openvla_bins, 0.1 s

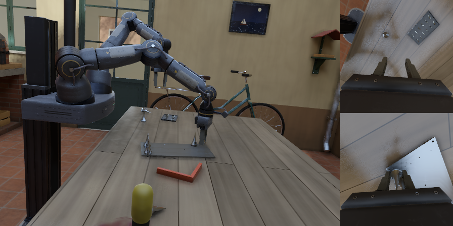R 152 129 1171, -9 97 23, -35 19 -92, 32. L -57 -165 1455, -10 97 23, 88 -3 48, 48. Base. Camera 415, 9 -97 -23

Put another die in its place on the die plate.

127 129 129 128 128 128 52 128 128 128 128 128 128 111 128 128 128
